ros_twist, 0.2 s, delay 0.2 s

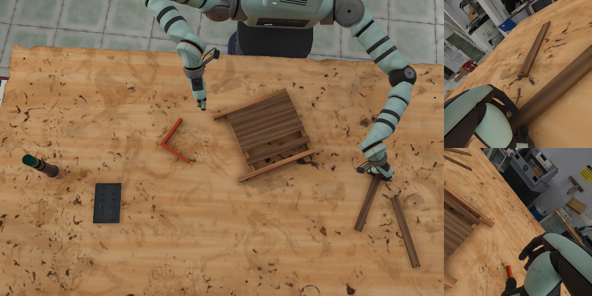R 518 -278 232, 0 0 -100, 99 17 0, 20, tips 13 17 91, 14 62 91, 6 37 62. L 707 389 0, 12 -4 -99, -39 -92 -1, 12, tips 14 -22 91, 14 -57 91, 5 -38 53. Base. Camera 1000 -195 1466, -25 -1 -97, -5 100 1

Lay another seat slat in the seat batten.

right_twist: {linear: {x: 0.000, y: 0.000, z: 0.000}, angular: {x: 0.00, y: 0.00, z: 0.00}}
right_gripper: {position: 0.020}
right_thumb: {thumb_x: 0.000, thumb_y: 0.000, thumb_z: 0.000}
right_index: {index_x: 0.000, index_y: 0.000, index_z: 0.000}
right_middle: {middle_x: 0.000, middle_y: 0.000, middle_z: 0.000}
left_twist: {linear: {x: -0.024, y: 0.010, z: 0.000}, angular: {x: 0.04, y: 0.12, z: 0.00}}
left_gripper: {position: 0.000}
left_thumb: {thumb_x: -0.003, thumb_y: 0.031, thumb_z: 0.013}
left_index: {index_x: -0.006, index_y: -0.024, index_z: 0.012}
left_middle: {middle_x: 0.000, middle_y: 0.000, middle_z: 0.000}
cmd_vel: {linear: {x: 0.000, y: 0.000}, angular: {z: 0.00}}
